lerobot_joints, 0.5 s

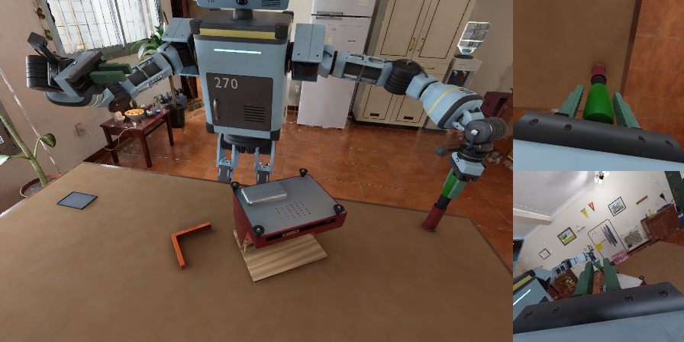R joints 70 33 -32 76 -43 69 -42, 549 -141 521, 2 99 10, 94 2 -34, 18. L joints 46 85 -52 56 -84 74 -131, 294 763 174, 0 0 -100, -99 17 0, 53. Torso joints 509. Base. Camera 1050 252 649, -82 -15 -55, -20 98 3
{"right_j1.pos": 69.9, "right_j2.pos": 32.9, "right_j3.pos": -31.8, "right_j4.pos": 75.7, "right_j5.pos": -43.4, "right_j6.pos": 69.3, "right_j7.pos": -41.8, "right_grip.pos": 17, "left_j1.pos": 45.5, "left_j2.pos": 85.5, "left_j3.pos": -52.2, "left_j4.pos": 56.1, "left_j5.pos": -83.7, "left_j6.pos": 74.3, "left_j7.pos": -131.5, "left_grip.pos": 48, "t1.pos": 509.0, "forward.pos": 0.0, "left.pos": 0.0, "turn_left.pos": 0.0}

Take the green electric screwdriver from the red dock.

{"right_j1.pos": 69.9, "right_j2.pos": 32.9, "right_j3.pos": -31.8, "right_j4.pos": 75.7, "right_j5.pos": -43.4, "right_j6.pos": 69.3, "right_j7.pos": -41.8, "right_grip.pos": 17, "left_j1.pos": 45.4, "left_j2.pos": 85.4, "left_j3.pos": -52.2, "left_j4.pos": 56.0, "left_j5.pos": -83.7, "left_j6.pos": 74.1, "left_j7.pos": -131.4, "left_grip.pos": 12, "t1.pos": 509.0, "forward.pos": 0.0, "left.pos": 0.0, "turn_left.pos": 0.0}
